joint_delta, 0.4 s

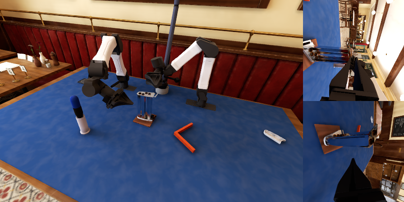R joints 15 25 89 48 33 19, 397 -55 139, -5 85 -52, -8 52 85, 0. L joints 83 3 136 -28 172 -77, 267 35 194, 100 -2 -5, 5 -15 99, 14. Camera 900 226 560, -77 -26 -58, -35 94 4

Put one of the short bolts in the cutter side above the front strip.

R449370529607743476515 L444434341910301509499
